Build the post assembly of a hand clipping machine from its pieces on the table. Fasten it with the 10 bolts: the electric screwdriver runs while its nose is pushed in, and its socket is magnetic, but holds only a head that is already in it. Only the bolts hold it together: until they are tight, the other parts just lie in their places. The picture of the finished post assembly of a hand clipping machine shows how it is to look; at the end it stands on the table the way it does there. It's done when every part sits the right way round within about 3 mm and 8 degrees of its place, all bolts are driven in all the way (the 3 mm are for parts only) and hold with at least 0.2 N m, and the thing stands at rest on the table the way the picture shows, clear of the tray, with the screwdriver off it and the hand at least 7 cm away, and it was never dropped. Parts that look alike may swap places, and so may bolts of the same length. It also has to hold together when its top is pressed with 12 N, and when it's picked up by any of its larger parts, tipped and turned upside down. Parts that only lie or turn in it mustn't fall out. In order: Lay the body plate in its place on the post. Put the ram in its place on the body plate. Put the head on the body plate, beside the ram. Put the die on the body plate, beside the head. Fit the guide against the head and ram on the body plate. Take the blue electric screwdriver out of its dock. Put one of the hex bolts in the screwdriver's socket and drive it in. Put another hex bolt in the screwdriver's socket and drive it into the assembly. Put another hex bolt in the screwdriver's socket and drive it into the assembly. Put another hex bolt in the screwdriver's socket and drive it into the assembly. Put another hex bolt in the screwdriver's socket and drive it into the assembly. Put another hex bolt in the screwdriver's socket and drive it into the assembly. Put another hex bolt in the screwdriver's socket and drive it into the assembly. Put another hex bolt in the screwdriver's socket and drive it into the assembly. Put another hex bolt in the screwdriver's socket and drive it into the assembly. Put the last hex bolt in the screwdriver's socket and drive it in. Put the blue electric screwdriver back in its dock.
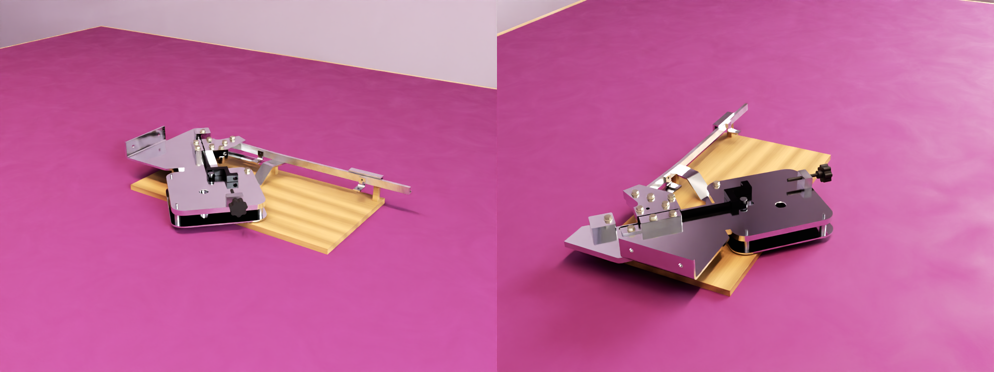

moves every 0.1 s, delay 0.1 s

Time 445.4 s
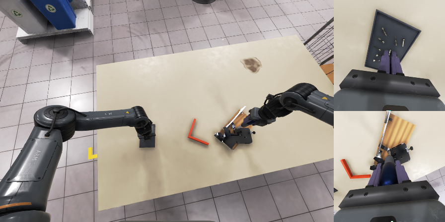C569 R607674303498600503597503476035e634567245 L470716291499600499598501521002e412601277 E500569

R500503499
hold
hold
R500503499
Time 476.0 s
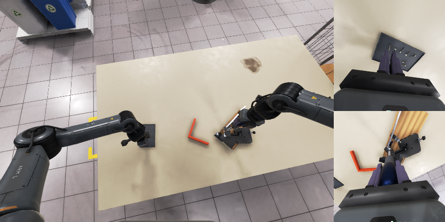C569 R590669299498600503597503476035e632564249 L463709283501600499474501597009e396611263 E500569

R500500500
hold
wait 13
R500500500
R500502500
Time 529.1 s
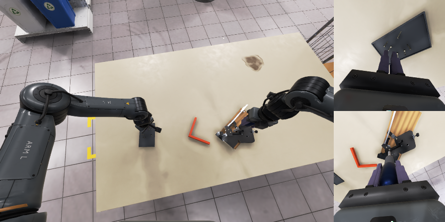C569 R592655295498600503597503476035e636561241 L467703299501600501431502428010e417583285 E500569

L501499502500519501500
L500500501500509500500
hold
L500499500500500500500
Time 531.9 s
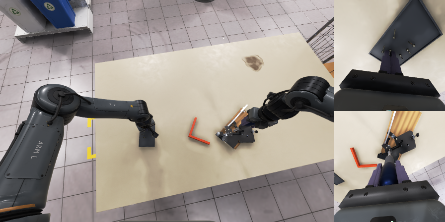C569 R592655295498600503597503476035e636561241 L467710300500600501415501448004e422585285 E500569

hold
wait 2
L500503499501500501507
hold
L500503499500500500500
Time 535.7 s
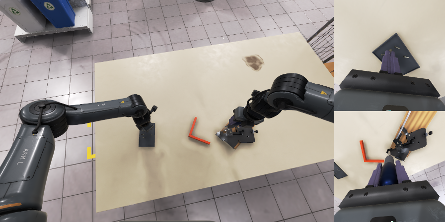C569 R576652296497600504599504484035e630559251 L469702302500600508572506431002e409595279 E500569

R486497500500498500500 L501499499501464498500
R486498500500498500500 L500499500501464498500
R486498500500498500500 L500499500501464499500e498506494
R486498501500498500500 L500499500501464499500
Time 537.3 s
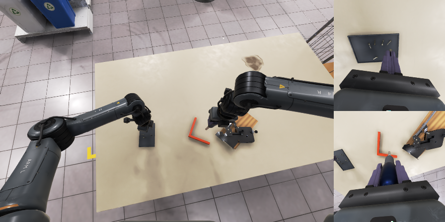C569 R550651296497600503600503497035e615557268 L465700303493600504513497599002e406609270 E500569

R486498500500498500500 L500499500501464499500e501496503
R486498501500498500500 L500497501501464499500e501495503
R486497501500498500500e488493508 L501497500500464498500e500496502
R485497500500498501500e486488509 L501498500501464498500
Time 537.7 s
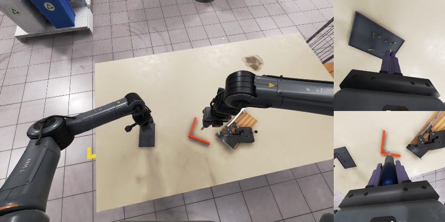C569 R544651296497600503600503500035e610557272 L465700302493600502459495591002e406608271 E500569

R485497500500498500500e485487508 L500499500501464498500e499509494
R485497500500498500500 L500499500501464498500
R486497499500497500500 L499499499501464499500
R485495502 L501497500501464499500
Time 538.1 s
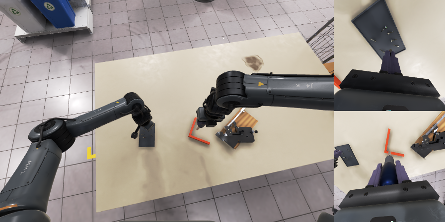C569 R537649295497600503600503504035e604553276 L465699301495600500418496556002e406611269 E500569

R485497502500498500500 L502499501501473496500
R485498501500498500500 L503500499502491492500
R485498501500498500500 L504499498503510490500
R485498501500498500500 L505499498505525491500
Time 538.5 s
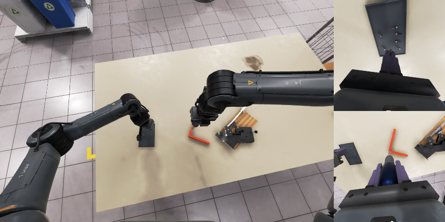C569 R531649296497600503600503507035e598553279 L467699300503600502405503532002e403613266 E500569

R486497501500497500500 L506499500507532491500
R486497501 L506500499508534491500
R485498501500498500500 L505500498510534492500
R485499500500498500500 L506500498511534492500e481492492
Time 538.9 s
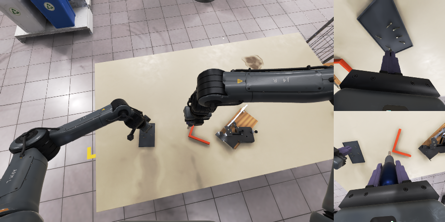C569 R524648296497600503599503510035e593553282 L469699300518598507432508573002e394612261 E500569

R485498500500498500500e486496505 L506500498512533493500
R485497500500498500500 L506499499514533493500
R486497500500498500500 L506499498516532493500
R486497500500498500500 L506499498517531494500
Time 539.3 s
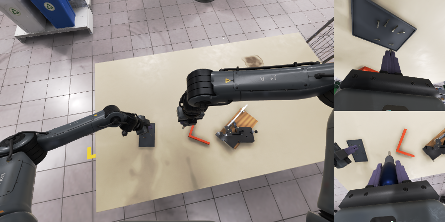C569 R518647296497600502599503514035e586552284 L471699300534593513476496597002e386609257 E500569

R486497500500497500500e486495503 L506499498518531494500
R486497501e484489503 L506498499520530494500e490495493
R486497501500498500500e483488502 L505498499521529495500
R485497501500498500500 L505498499522528495500
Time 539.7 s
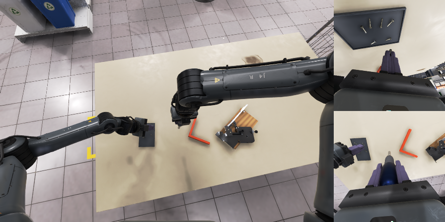C569 R511646296497600502598503517035e580550286 L474698300549585519520468593002e381607254 E500569

R486499501500498500500 L505499499523528495500
R485498501500498501500 L506499498524527496500
R486499500500497501500 L506499499525525496500
R487499500 L505499498527524496500
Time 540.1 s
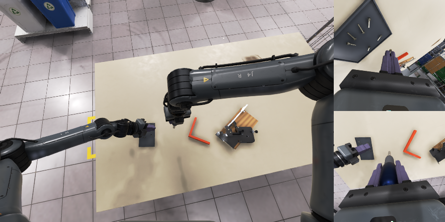C569 R505646296496600502598504520035e574548287 L477697300563574524550438561002e379606251 E500569

R486498500500498500500 L504499498528523496500e499500497
R486498500500498500500 L504499498528522497500
R486498501501498500500 L505498499529521497500
R486497501500498500500 L505499498530519497500
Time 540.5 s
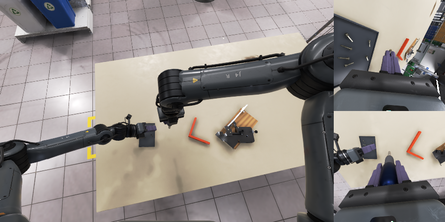C569 R499646296496600502597503524035e568549287 L480696299576559527559420511002e378607250 E500569

R486497500500498500500 L504499497531518497500
R487500500500498500500 L505498498532517497500
R490502500500498500500 L505497498532516497500
R494504500 L505497498533514497500
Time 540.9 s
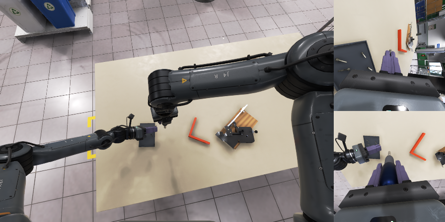C569 R493646296496600502596503527035e562549288 L482695297586542529551425457002e380609249 E500569

R496506501 L504498498534513497500e509509502
R498507500 L504498498534512497500
R499507500 L504497498534510498500
R499506500 L504497497535508498500
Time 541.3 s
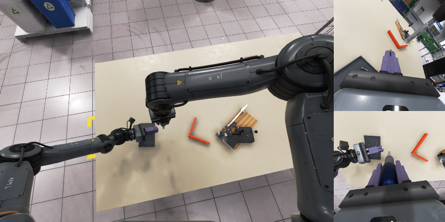C569 R491649296496600502596503527035e560551288 L484694296593523528536457417002e383613250 E500569

R500506500 L506500498532506497500
R501504501 L513504501526505498500
R501503501 L518508503518503499500
L517508503508501499500
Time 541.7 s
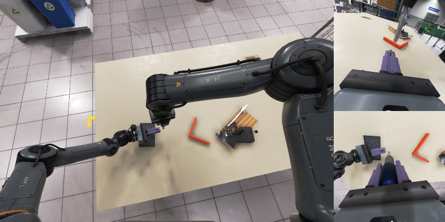C569 R491652296496600502596503527035e559553289 L488695294596508526527496404002e390620249 E500569

L511506502
L504504501500499500500
hold
R500500500
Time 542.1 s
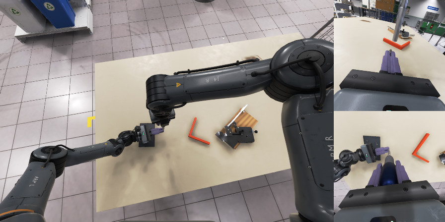C569 R491652296496600502596503527035e559553289 L492697295596506527527500404002e396624249 E500569

hold
R500499500
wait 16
R500500501
R500503502
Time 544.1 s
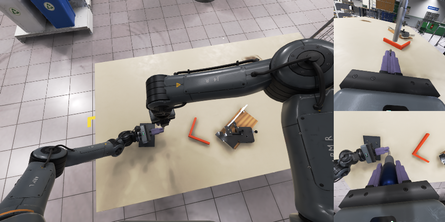C569 R491652296496600502596503527035e559553289 L492697295596506527527500404002e396624249 E500569

R499507503
R499510503e495503500
R499510502
R500507501
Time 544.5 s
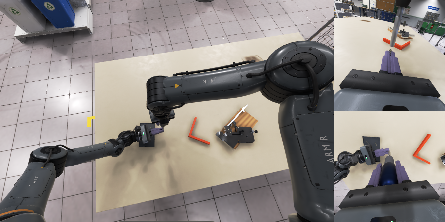C569 R491656297496600502596503527035e558554289 L492697295596506527527500404002e396624249 E500569

R500505500 L500499500
R500503500
R500502501
R500502501
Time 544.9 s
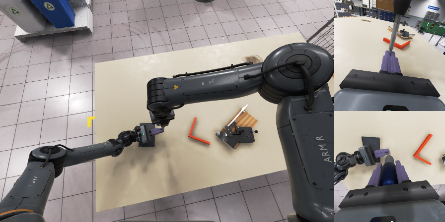C569 R491658297496600502596503527035e557556289 L492697295596507527527500404002e395624249 E500569

R500501500
R500501499
hold
R501501500
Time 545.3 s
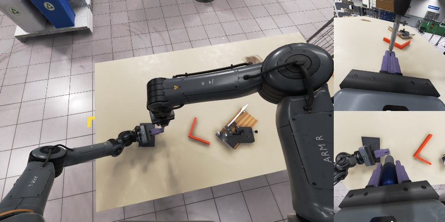C569 R491658297496600502596503527035e557556289 L492697295596507527527500404002e395624249 E500569

R502501501500502500500
R501501502500511500500
R500501502500521500500
R498502502501527500500
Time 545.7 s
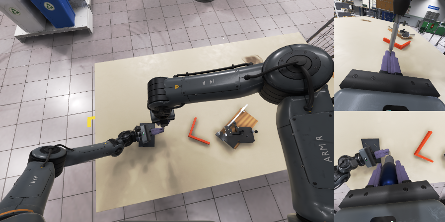C569 R491658298496600502599504516035e558556289 L492697295596507527527500404002e395624249 E500569

R498502500501531500500
R497502498501532500500
R497502497500532501500
R499502498500533501500e501501500
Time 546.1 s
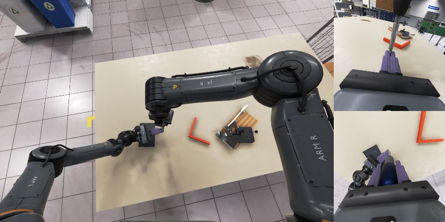C569 R491658298498600504596503471035e558560289 L492697295596507527527500404002e395624249 E500569

R503502499500532500500e500495500
R503501500500529500500
R503502502500525500500
R502503503500521500500
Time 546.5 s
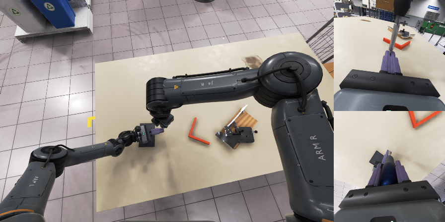C569 R493659298499600505573504432035e558561289 L492697295596507527527500404002e396624249 E500569

R500502503500516499500
R498502502500509499500e494498500
R498502500501500499500
R500501498501486500500e496491500
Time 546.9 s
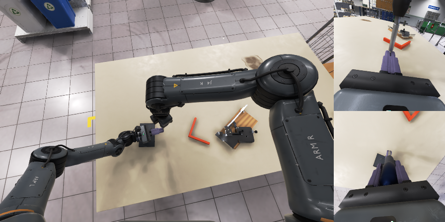C569 R493659298500600503559502420035e558563289 L492698295596507527527500404001e396625249 E500569

R501502498501473500500 Le500500502
R502502499501465500500e498490499
R502503499500461501500
R502500500500460500500
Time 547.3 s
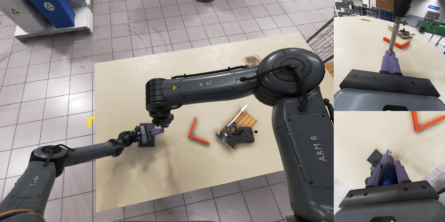C569 R492658298498600504587503451035e557558289 L492697295596507527527500404001e396624250 E500569

R502502501500461499500
R500503501500463499500e491489499
R499503501500468500500
R499503501501475500500
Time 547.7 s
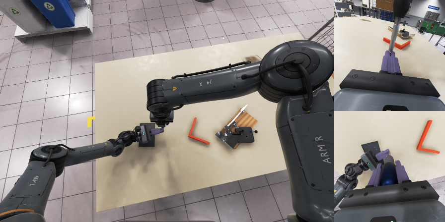C569 R491659298496600502600504506035e556554289 L492698295596507527527500404001e396625250 E500569

R499503500501482500500
R500502500501491500500
hold
R501500501
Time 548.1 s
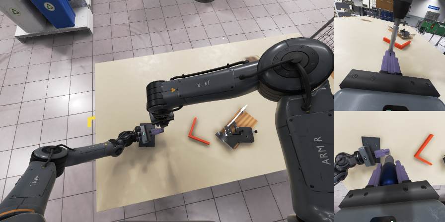C569 R490660297496600502596503528035e554552288 L492698295596507527527500404001e396625250 E500569

R501500502500500500500
hold
R500501501
hold
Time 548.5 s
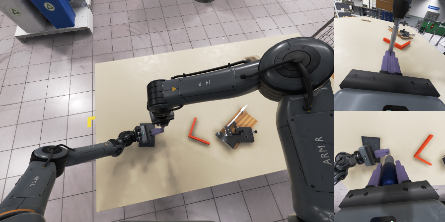C569 R491660298496600501596504528035e554552288 L492698295596507527527500404001e396624250 E500569

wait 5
L500499500500500500515
hold
hold
hold
L500499500
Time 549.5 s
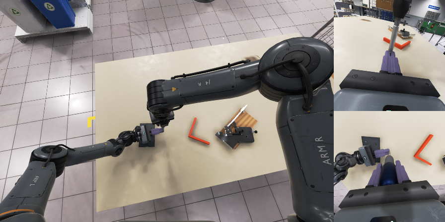C569 R491660298496600501596504528035e554552288 L492698295596507527527500404001e396624250 E500569

hold
hold
hold
hold
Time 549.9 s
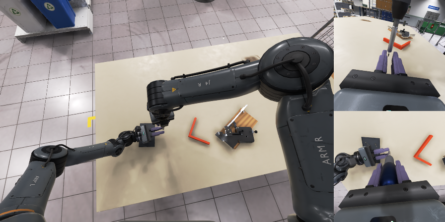C569 R491660298496600502596503528035e554552288 L492697295596507527527500404016e396624250 E500569

hold
hold
hold
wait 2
R500497500
